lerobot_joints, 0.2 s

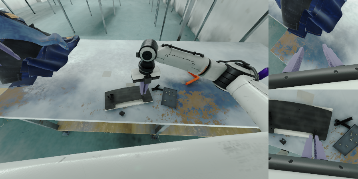R joints 71 27 -74 101 74 -100 64, 439 -92 93, -1 0 -100, 10 -99 0, 8. L joints 70 57 -37 69 49 -95 32, 588 582 257, 38 27 -88, 59 -81 1, 66. Torso joints 331. Base. Head -6 54. Camera 143 -8 530, 59 -6 -81, -10 -99 0
{"right_j1.pos": 70.7, "right_j2.pos": 26.7, "right_j3.pos": -74.0, "right_j4.pos": 100.5, "right_j5.pos": 74.4, "right_j6.pos": -100.1, "right_j7.pos": 64.3, "right_grip.pos": 6, "left_j1.pos": 70.4, "left_j2.pos": 57.5, "left_j3.pos": -37.3, "left_j4.pos": 69.1, "left_j5.pos": 48.9, "left_j6.pos": -95.0, "left_j7.pos": 31.7, "left_grip.pos": 51, "t1.pos": 331.1, "forward.pos": 0.0, "left.pos": 0.0, "turn_left.pos": 0.0, "pan.pos": -6.0, "tilt.pos": 54.0}

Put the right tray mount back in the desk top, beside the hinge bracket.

{"right_j1.pos": 71.9, "right_j2.pos": 25.9, "right_j3.pos": -76.0, "right_j4.pos": 100.7, "right_j5.pos": 75.2, "right_j6.pos": -98.9, "right_j7.pos": 58.6, "right_grip.pos": 13, "left_j1.pos": 70.4, "left_j2.pos": 57.4, "left_j3.pos": -37.3, "left_j4.pos": 69.0, "left_j5.pos": 48.9, "left_j6.pos": -95.0, "left_j7.pos": 31.7, "left_grip.pos": 51, "t1.pos": 330.7, "forward.pos": 0.0, "left.pos": 0.0, "turn_left.pos": 0.0, "pan.pos": -6.0, "tilt.pos": 54.0}
